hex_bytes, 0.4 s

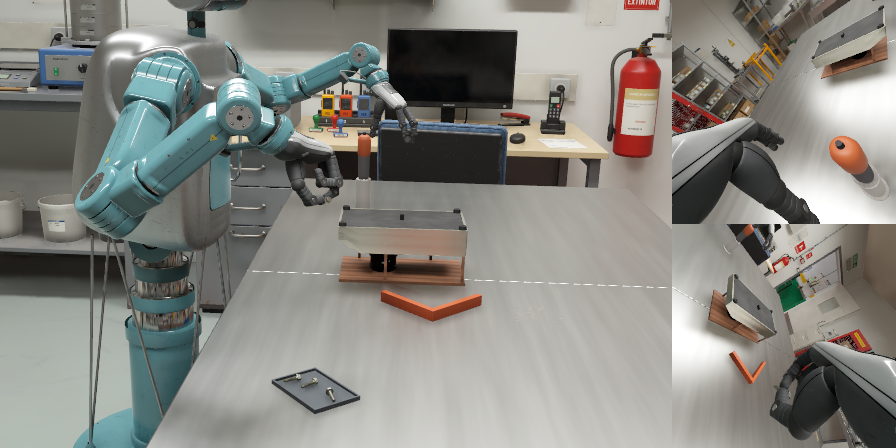R -8 341 1360, 36 93 -11, 71 -19 68, 0, tips 19 39 105, 20 53 107, 6 45 63. L 147 371 2224, 0 100 0, -76 0 65, 96, tips 15 12 123, 21 -106 124, 4 -106 125. Base. Camera 1323, 0 26 96, 100 -2 0

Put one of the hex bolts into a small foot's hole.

9589937C56C07A34AEFFF800800800800800800800800800800800800800800800000800800800800800800800800800800800800
